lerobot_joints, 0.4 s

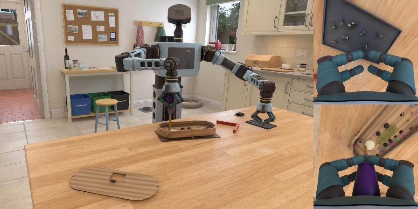R joints 76 48 -77 94 80 -93 4, 512 -232 906, 1 0 -100, 77 64 1, 5, tips 19 -11 108, 19 11 108, -19 13 108, -19 -13 108. L joints 54 42 -59 66 63 -85 -123, 551 337 778, -2 2 -100, 78 63 0, 7, tips 19 12 109, 19 -12 109, -19 -12 109, -19 12 109. Torso joints 671. Base. Camera 1621 -702 1228, -91 32 -25, 33 94 2
{"right_j1.pos": 75.8, "right_j2.pos": 48.2, "right_j3.pos": -76.6, "right_j4.pos": 93.6, "right_j5.pos": 80.1, "right_j6.pos": -92.8, "right_j7.pos": 4.0, "right_grip.pos": 5, "right_thumb_x.pos": 18.5, "right_thumb_y.pos": -10.6, "right_thumb_z.pos": 108.2, "right_index_x.pos": 18.6, "right_index_y.pos": 10.7, "right_index_z.pos": 107.9, "right_middle_x.pos": -18.6, "right_middle_y.pos": 13.4, "right_middle_z.pos": 108.4, "right_ring_x.pos": -18.6, "right_ring_y.pos": -13.4, "right_ring_z.pos": 108.1, "left_j1.pos": 54.2, "left_j2.pos": 42.0, "left_j3.pos": -58.6, "left_j4.pos": 65.8, "left_j5.pos": 63.4, "left_j6.pos": -85.4, "left_j7.pos": -123.4, "left_grip.pos": 7, "left_thumb_x.pos": 18.6, "left_thumb_y.pos": 11.6, "left_thumb_z.pos": 108.8, "left_index_x.pos": 18.6, "left_index_y.pos": -12.0, "left_index_z.pos": 108.8, "left_middle_x.pos": -18.6, "left_middle_y.pos": -11.9, "left_middle_z.pos": 109.3, "left_ring_x.pos": -18.6, "left_ring_y.pos": 12.1, "left_ring_z.pos": 109.4, "t1.pos": 670.7, "forward.pos": 0.0, "left.pos": 0.0, "turn_left.pos": 0.0}

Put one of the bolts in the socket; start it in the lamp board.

{"right_j1.pos": 75.6, "right_j2.pos": 48.5, "right_j3.pos": -76.6, "right_j4.pos": 94.0, "right_j5.pos": 80.0, "right_j6.pos": -92.7, "right_j7.pos": 4.1, "right_grip.pos": 0, "right_thumb_x.pos": 18.5, "right_thumb_y.pos": -1.0, "right_thumb_z.pos": 100.5, "right_index_x.pos": 18.6, "right_index_y.pos": -2.3, "right_index_z.pos": 96.9, "right_middle_x.pos": -18.6, "right_middle_y.pos": -3.6, "right_middle_z.pos": 93.4, "right_ring_x.pos": -18.6, "right_ring_y.pos": 2.6, "right_ring_z.pos": 94.2, "left_j1.pos": 54.1, "left_j2.pos": 42.0, "left_j3.pos": -58.6, "left_j4.pos": 65.9, "left_j5.pos": 63.4, "left_j6.pos": -85.4, "left_j7.pos": -123.4, "left_grip.pos": 7, "left_thumb_x.pos": 18.6, "left_thumb_y.pos": 11.6, "left_thumb_z.pos": 108.9, "left_index_x.pos": 18.6, "left_index_y.pos": -12.3, "left_index_z.pos": 108.9, "left_middle_x.pos": -18.6, "left_middle_y.pos": -11.9, "left_middle_z.pos": 109.4, "left_ring_x.pos": -18.6, "left_ring_y.pos": 12.0, "left_ring_z.pos": 109.0, "t1.pos": 670.8, "forward.pos": -0.1, "left.pos": 0.1, "turn_left.pos": 0.0}
